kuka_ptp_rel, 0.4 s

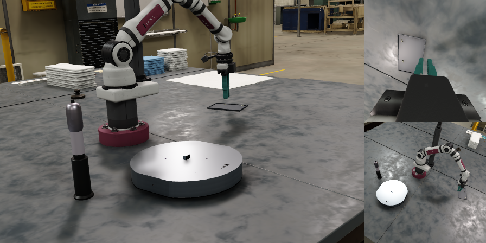R joints -86 46 85 -8 50 46, 18 494 71, -5 11 -99, 41 -91 -12, 10. Camera 1169 -741 435, -73 63 -27, 66 75 -5

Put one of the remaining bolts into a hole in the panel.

PTP_REL {A1 -5.75, A2 11.83, A3 -19.75, A4 -2.70, A5 8.68, A6 -5.99}
